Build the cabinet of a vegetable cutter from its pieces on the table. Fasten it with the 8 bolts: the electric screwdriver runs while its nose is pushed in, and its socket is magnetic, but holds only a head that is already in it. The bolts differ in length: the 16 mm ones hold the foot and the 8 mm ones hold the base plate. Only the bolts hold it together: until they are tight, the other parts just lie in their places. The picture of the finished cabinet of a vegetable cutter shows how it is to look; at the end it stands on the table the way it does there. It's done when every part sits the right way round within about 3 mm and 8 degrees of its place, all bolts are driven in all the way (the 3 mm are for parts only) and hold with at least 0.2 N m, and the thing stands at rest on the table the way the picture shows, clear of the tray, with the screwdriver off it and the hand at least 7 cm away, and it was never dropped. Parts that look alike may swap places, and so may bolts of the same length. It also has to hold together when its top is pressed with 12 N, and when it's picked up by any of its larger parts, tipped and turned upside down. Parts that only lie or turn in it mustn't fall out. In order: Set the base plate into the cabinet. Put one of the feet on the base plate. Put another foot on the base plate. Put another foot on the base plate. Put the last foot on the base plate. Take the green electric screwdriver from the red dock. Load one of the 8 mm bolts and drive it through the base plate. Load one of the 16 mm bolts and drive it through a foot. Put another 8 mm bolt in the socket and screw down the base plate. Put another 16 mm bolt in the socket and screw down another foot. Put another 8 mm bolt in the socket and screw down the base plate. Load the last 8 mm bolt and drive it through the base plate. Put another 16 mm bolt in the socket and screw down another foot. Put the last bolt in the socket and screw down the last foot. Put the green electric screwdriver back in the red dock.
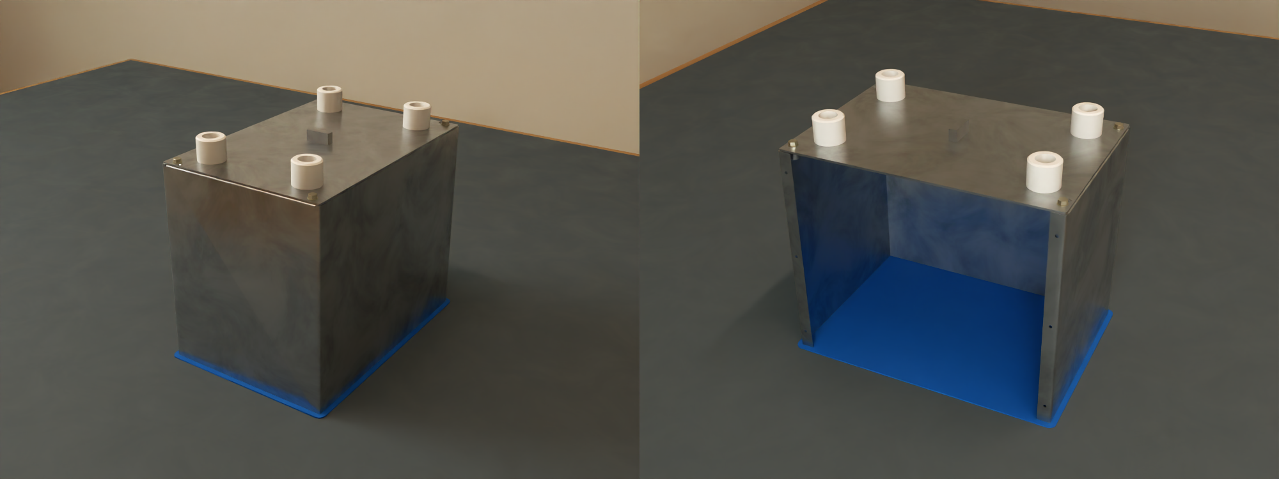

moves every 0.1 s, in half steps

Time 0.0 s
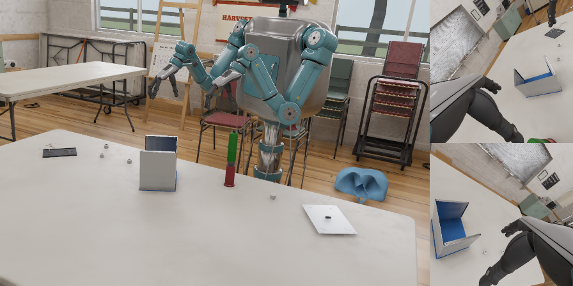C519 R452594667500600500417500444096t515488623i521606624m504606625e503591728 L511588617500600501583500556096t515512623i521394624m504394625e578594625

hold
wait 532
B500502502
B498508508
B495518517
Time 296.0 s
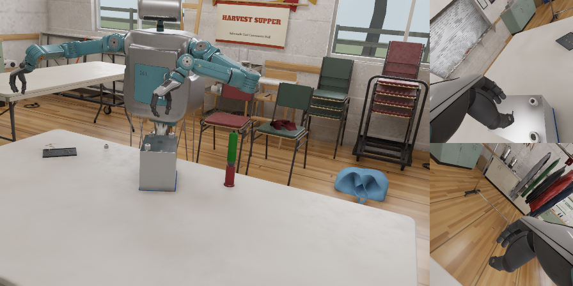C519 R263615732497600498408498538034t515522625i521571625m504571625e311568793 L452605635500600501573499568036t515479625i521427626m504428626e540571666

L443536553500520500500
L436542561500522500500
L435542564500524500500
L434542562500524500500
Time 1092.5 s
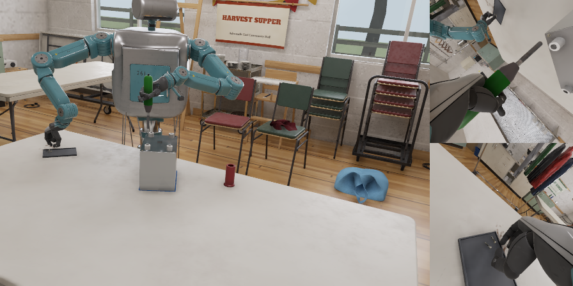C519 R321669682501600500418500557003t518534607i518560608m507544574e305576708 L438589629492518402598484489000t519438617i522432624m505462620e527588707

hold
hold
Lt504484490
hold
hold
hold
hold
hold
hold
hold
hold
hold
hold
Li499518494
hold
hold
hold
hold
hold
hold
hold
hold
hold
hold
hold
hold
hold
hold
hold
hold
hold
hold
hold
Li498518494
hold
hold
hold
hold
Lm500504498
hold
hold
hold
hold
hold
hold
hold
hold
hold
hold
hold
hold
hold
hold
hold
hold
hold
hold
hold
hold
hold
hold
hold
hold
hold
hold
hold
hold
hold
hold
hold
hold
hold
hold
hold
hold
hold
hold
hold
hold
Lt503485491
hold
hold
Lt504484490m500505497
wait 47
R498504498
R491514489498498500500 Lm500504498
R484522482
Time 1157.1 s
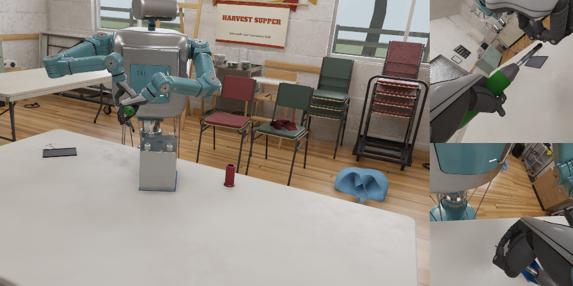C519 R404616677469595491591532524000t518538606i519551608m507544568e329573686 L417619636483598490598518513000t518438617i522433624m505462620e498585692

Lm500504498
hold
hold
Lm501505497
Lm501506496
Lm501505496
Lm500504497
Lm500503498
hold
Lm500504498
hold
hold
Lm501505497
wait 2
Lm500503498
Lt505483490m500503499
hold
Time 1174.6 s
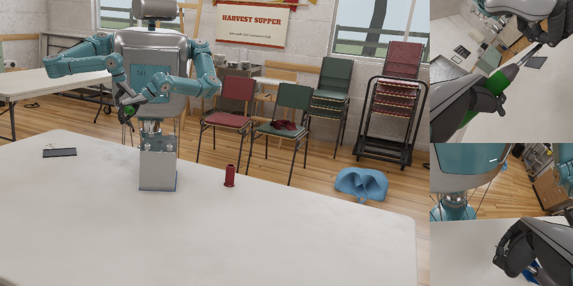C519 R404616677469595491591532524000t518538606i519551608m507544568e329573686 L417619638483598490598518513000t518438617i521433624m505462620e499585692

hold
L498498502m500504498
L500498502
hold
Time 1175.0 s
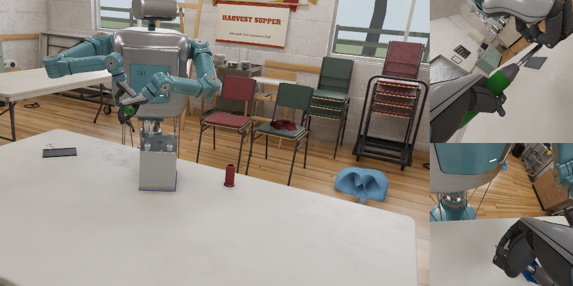C519 R404616677469595491591532524000t518538606i519551608m507544568e329573686 L417620638483598490598518513000t518438617i521433624m505462620e499586693

Lm501505497
L500496502t505484490m501506496
L498496502m501505496
Lm500504498e502494498
L498498500
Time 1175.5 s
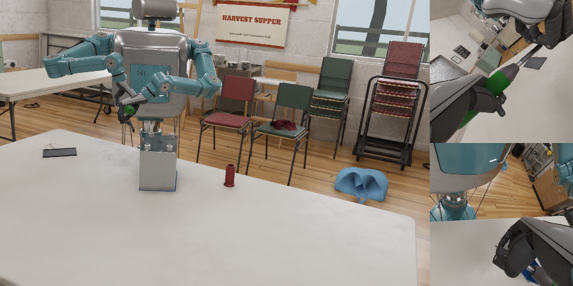C519 R404616677469595491591532524000t518538606i519551608m507544568e329573686 L417619639483598490598518513000t518438617i521433624m505462620e500585693

L498500500
L500500502m501505497
L502500502m501506496
L502498502
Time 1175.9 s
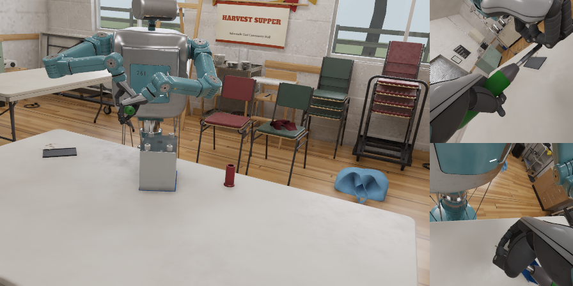C519 R404616677469595491591532524000t518538606i519551608m507544568e329573686 L417620639483598490598518513000t518438617i521433624m505462620e500585693

L502496502m500504498
L500494502m500503498
L498494502
Lm501505497
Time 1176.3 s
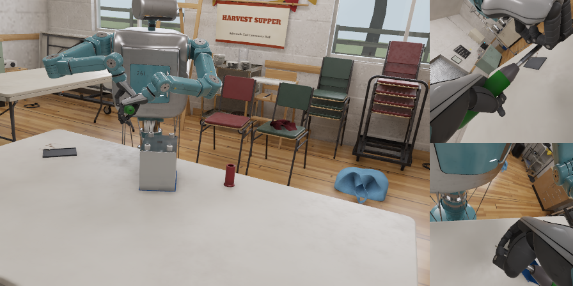C519 R404616677469595491591532524000t518538606i519551608m507544568e329573686 L417619639483598490597518513000t518438617i521433624m505462620e500585693

L498498500
hold
L498500500m500504498
L500500502m500503498
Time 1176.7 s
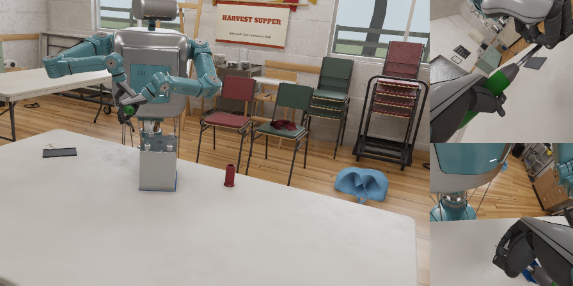C519 R404616677469595491591532524000t518538606i519551608m507544568e329573686 L417620639483598490598518513000t518438617i521433624m505462620e500585693

Lm500504498
Lm501505497
L500496502
L500496500
L502496498m500504498
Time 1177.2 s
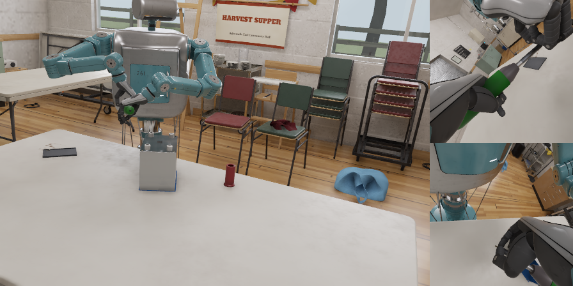C519 R404616677469595491591532524000t518538606i519551608m507544568e329573686 L417620639483598490597518513000t518438617i521433624m505462620e500585693

L502496496
L503494494
L503494492m501505497
L503494492m501506496
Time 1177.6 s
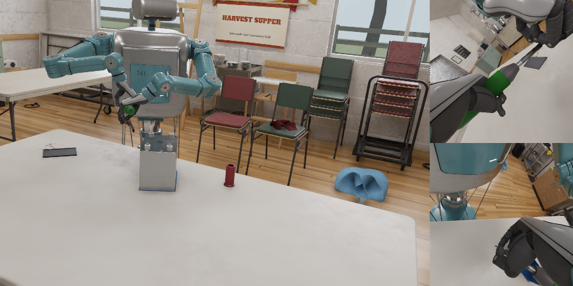C519 R404616677469595491591532524000t518538606i519551608m507544568e329573686 L417619638483598490597518513000t518438617i521433624m505462620e499585692

L503496492
Lm500504498
L502496498
hold
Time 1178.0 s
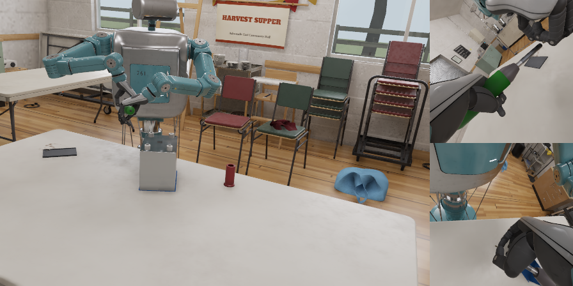C519 R404616677469595491591532524000t518538606i519551608m507544568e329573686 L418619637483598490598518513000t518438617i521433624m505462620e499585692

Lm501505497
Lm501506496
R500502500 Lm501505497
Lm500504498
Lm500503498
hold
Lm501505497
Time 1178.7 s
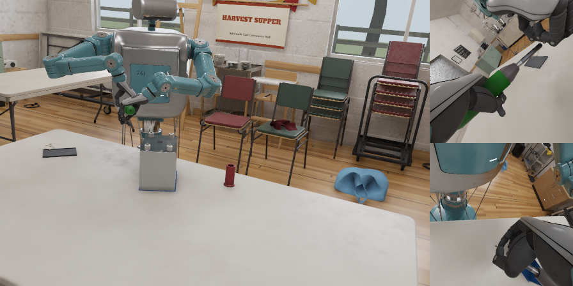C519 R404617677469595491591532524000t518538606i519551608m507544568e329573686 L418619637483598490598518513000t518438617i521433624m505462620e499585692

Lm501505497
hold
Lm500504498
hold
hold
Lm501505497
Lm501506496
Lm501505497
Lm500504498
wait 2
Lm501505497
Lm501505496
hold
Lm500503498
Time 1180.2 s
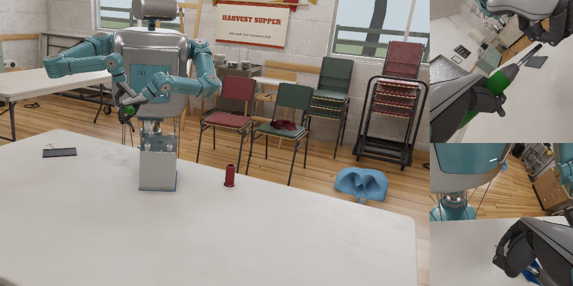C519 R404617677469595491591532524000t518538606i519551608m507544568e329573686 L418619637483598490598518513000t518438617i521433624m505463619e499585692

hold
hold
Lm500504498
hold
Lm501505497
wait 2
Lm500503499
Lt505483490
hold
Lm501505497
Lt505483489i499516495
hold
Lm500504497
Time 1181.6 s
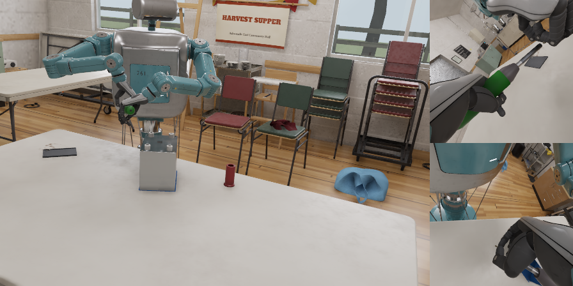C519 R404617677469595491591532524000t518538606i519551608m507544568e329573686 L418619637483598490598518513000t518438617i521432624m505462620e499585692

Li499517494m500503498
hold
Lm501505497
hold
hold
Lm500503499
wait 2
Lm501505497
Lm501506496
Lt505484490
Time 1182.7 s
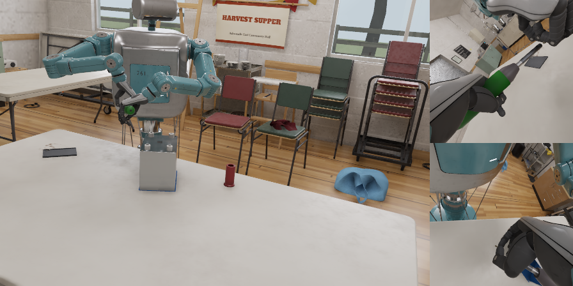C519 R404617677469595491591532524000t518538606i519551608m507544568e329573686 L418619637483598490598518513000t518438617i521432624m505462620e499585692

Lm500504498
Lm500503499
Lm500503498
Lm501505497
Lm501506496
Lm501505497
Lm500503498
hold
hold
Lm501505497
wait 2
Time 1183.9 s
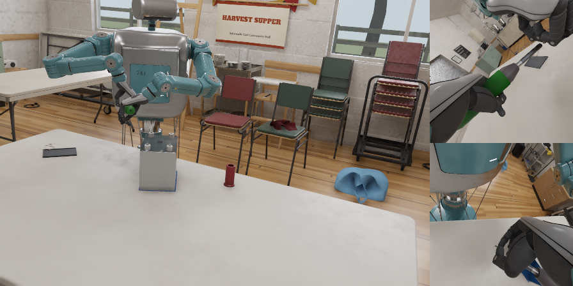C519 R404617677469595491591532524000t518538606i519551608m507544568e329573686 L418619637483598490598518513000t518438617i521432624m505462619e499585692

Lm500503499
hold
Lm500503498
Lm501505497
Lm501506496
Lm501505497
Lm500503498
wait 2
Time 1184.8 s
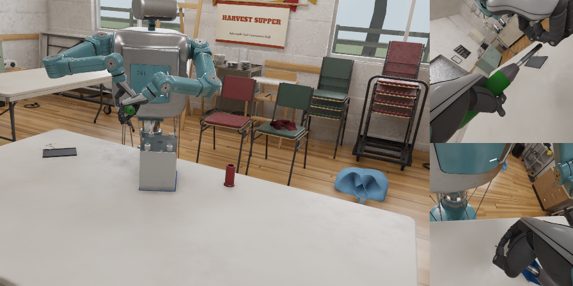C519 R404617677469595491591532524000t518538606i519551608m507544568e329573686 L418619637483598490598518513000t518438617i521432624m505462620e499585692

Lm501505497
hold
hold
Lm500503499
Lm500502499
Lm500503499
Lm501505497
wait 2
Lm500503498
hold
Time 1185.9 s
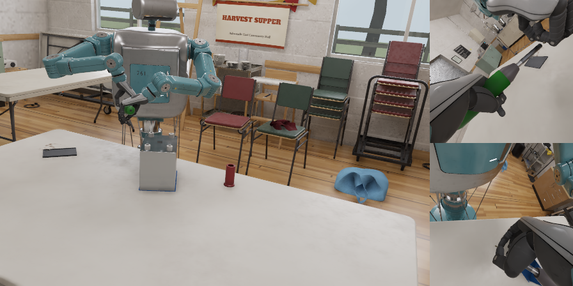C519 R404617677469595491591532524000t518538606i519551608m507544568e329573686 L418619637483598490598518513000t518438617i521432624m505462620e499585692

hold
Lt504484490m501505497
hold
hold
Lm500503499
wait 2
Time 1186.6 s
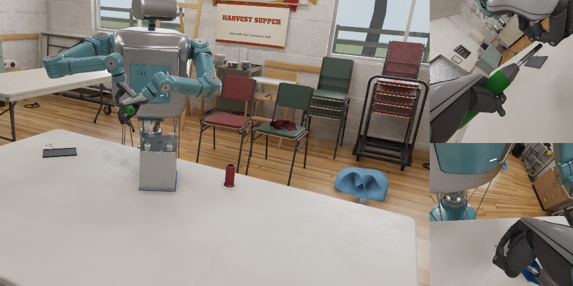C519 R404617677469595491591532524000t518538606i519551608m507544568e329573686 L418619637483598490598518513000t518438617i521432624m505462620e499585692

Lm501505496
Lm501506496
hold
Lm500503499
hold
hold
Lm501505497
Lm501506496
Lm501505496
Lt505484490m500503498
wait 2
Lm500505497
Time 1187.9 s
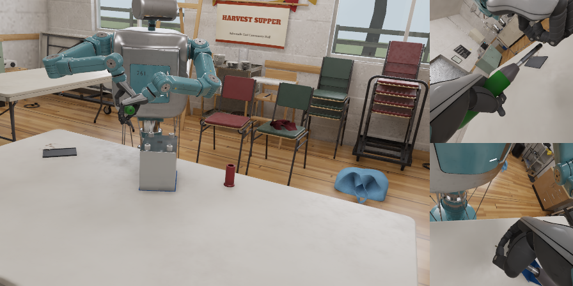C519 R404617677469595491591532524000t518538606i519551608m507544568e329573686 L418619637483598490598518513000t518438617i521432624m505462620e499585692

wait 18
Lm500504498
hold
hold
hold
hold
hold
hold
hold
hold
hold
Lt504484490
hold
hold
hold
Lm501505497
hold
hold
Lm500502499
hold
hold
Lm500505497
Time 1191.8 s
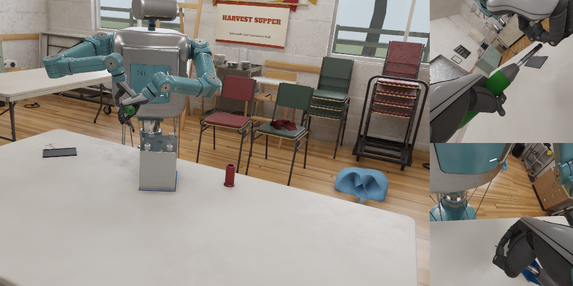C519 R404617677469595491591532524000t518538606i519551608m507544568e329573686 L418619637483598490598518513000t518438617i521432624m505462620e499585692

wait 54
Lt505484490
hold
Ri500498499
hold
hold
hold
hold
hold
hold
hold
hold
hold
hold
hold
hold
hold
Lt504484490
hold
hold
hold
hold
hold
hold
hold
hold
hold
hold
hold
hold
hold
hold
hold
hold
hold
hold
hold
hold
hold
hold
hold
hold
hold
hold
hold
hold
hold
hold
hold
hold
hold
hold
hold
hold
hold
hold
hold
hold
hold
hold
hold
hold
hold
hold
hold
hold
hold
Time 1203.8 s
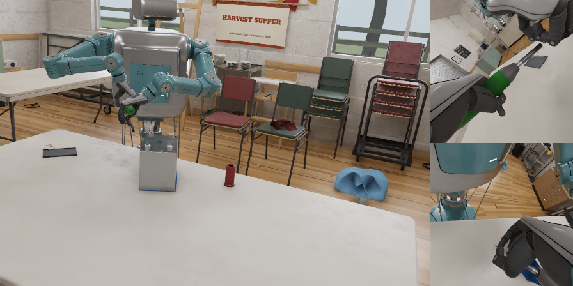C519 R404617677469595491591532524000t518538606i519551608m507544568e329573686 L418619637483598490598518513000t518438617i521432624m505462620e499585692

R500500500500500502500
R500500500501504510500 L500498502
R502500500502508516500 L500498504
R502496502502508516500
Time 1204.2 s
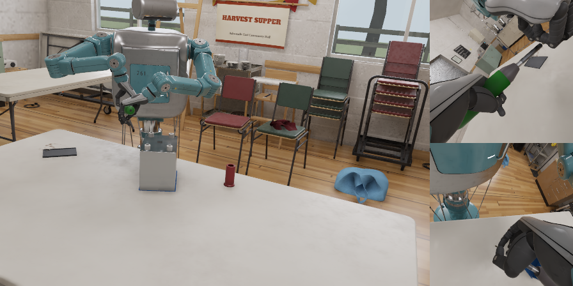C519 R404617677462592493590539522000t518538606i519551608m507544568e332572684 L418619637483598490598518513000t518438617i521432624m505462620e499585692

R502496502502506514500 L500498502
R500498500501504508500
R500500500
hold
hold
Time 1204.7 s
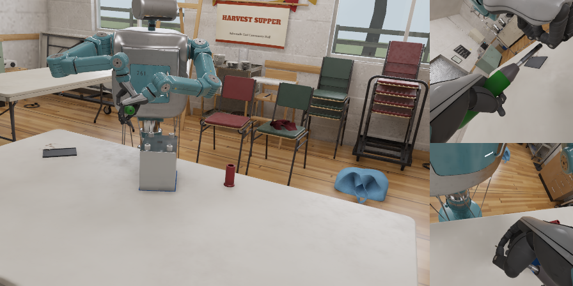C519 R404616677457590495588543520000t518538606i519551608m507544568e335571683 L418619637483598490598518513000t518438617i521432624m505462620e499585692

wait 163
Lt503485490
hold
Lt503485491
hold
hold
hold
hold
hold
hold
hold
hold
Lt504484490
hold
hold
hold
hold
hold
hold
hold
hold
hold
hold
hold
hold
hold
hold
hold
hold
hold
hold
hold
hold
hold
hold
hold
hold
Lm500504498
hold
hold
hold
hold
hold
hold
hold
hold
hold
hold
hold
hold
hold
Lt505484490
hold
hold
hold
hold
hold
hold
hold
hold
hold
hold
hold
hold
hold
hold
hold
Lm501505497
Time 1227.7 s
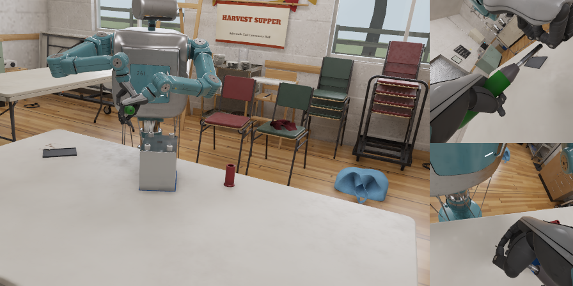C519 R404616677457590495588543520000t518538606i519551608m507544568e335571683 L418619637483598490598518513000t518438617i521433624m505462620e499585692

hold
Lm500504498
Lm500501500
Lm500502499
Lm500504497
Lt504484491
hold
hold
Lt505484490
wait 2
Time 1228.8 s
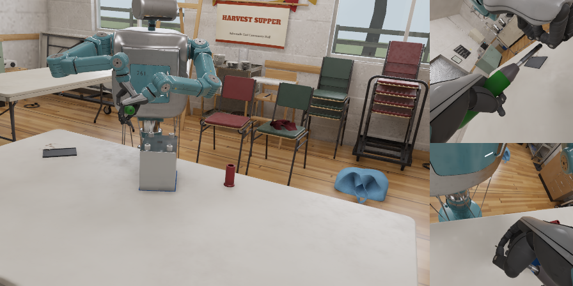C519 R404616677457590495588543520000t518538606i519551608m507544568e335571683 L418619637483598490598518513000t518438617i521432624m505462619e499585692

hold
hold
hold
hold
hold
Lt504484490
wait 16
Rt500501500
hold
hold
hold
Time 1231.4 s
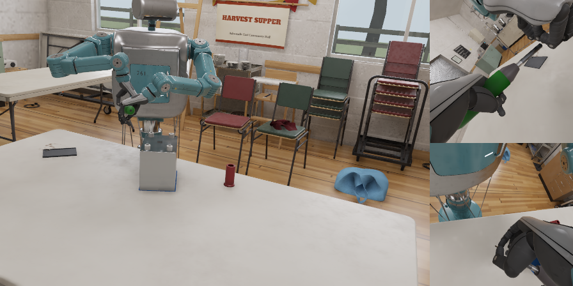C519 R404616677457590495588543520000t518538606i519551608m507544568e335571683 L418619637483598490598518513000t518438617i521432624m505462619e499585692

hold
Ri500497498
hold
Lm500504498
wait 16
Rt500502499
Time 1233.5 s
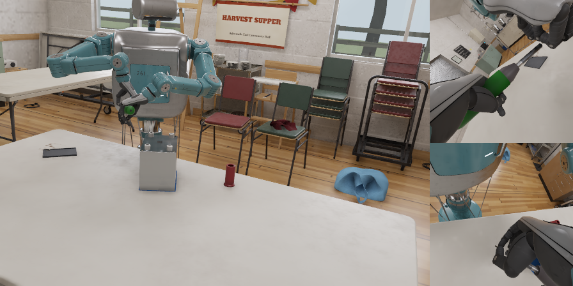C519 R404616677457590495588543520000t518538606i519551608m507544568e335571683 L418619637483598490598518513000t518438617i521432624m505462620e499585692

hold
hold
hold
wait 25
R500500500503498494500
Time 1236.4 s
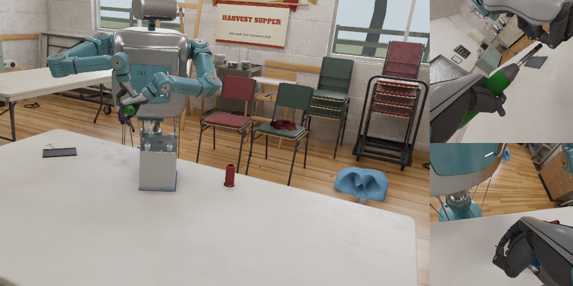C519 R404616677458590495588543520000t518538606i519551608m507544568e335571683 L418619637483598490598518513000t518438617i521432624m505462620e499585692

R498500500506496483500
R496500500508496477500
R498498500509494475500
R498498500509494475500
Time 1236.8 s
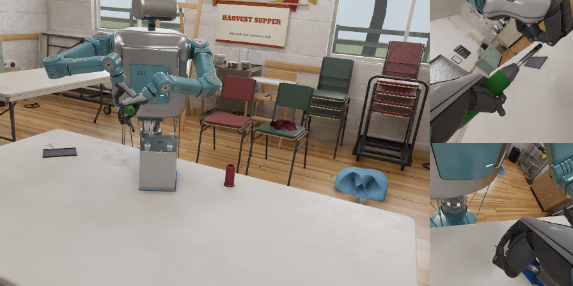C519 R404616677471596499593528525000t518538606i519551608m507544568e329574686 L418619637483598490598518513000t518438617i521432624m505462620e499585692

R498500498509494475500
R498500498509494475500
R498500500509494475500
R498500500509496475500
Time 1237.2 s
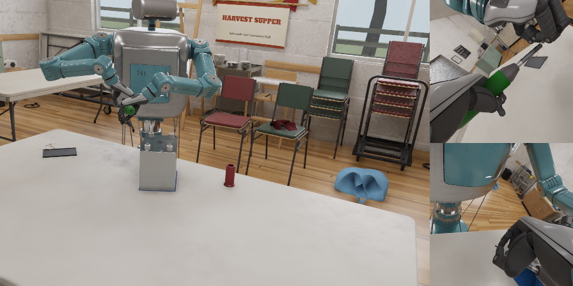C519 R405616677492600505595506531000t518538606i519551608m507544568e323577691 L418619637483598490597518513000t518438617i521432624m505462620e499585692

R498500500509496475500 Li500516495
R498500500509494475500
R498500498509494475500
R498500500509494475500
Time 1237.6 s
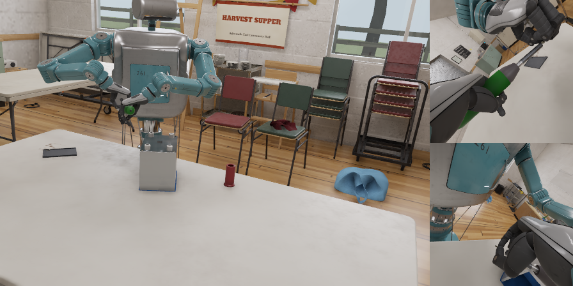C519 R405616677510599512593486534000t518538606i519551608m507544568e319581696 L418619637483598490597518513000t519438617i523433624m505462620e499585692

R498500500509494475500 Li498515495
R496500498509494475500
R498502498509494475500
R498502500509494475500
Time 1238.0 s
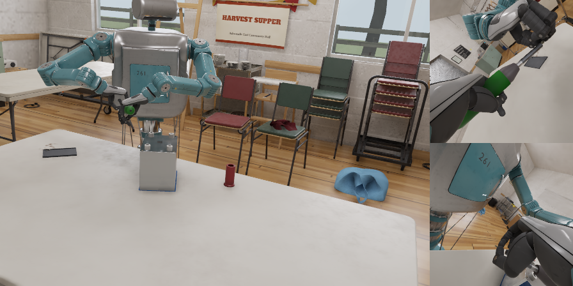C519 R405616677526595518588469536000t518538606i519551608m507544568e317585700 L418619637483598490597518513000t519438617i523433624m505462620e499585692

R498500500509494475500
R498500500507496475500
R498502500508496477500
R498502500506496483500
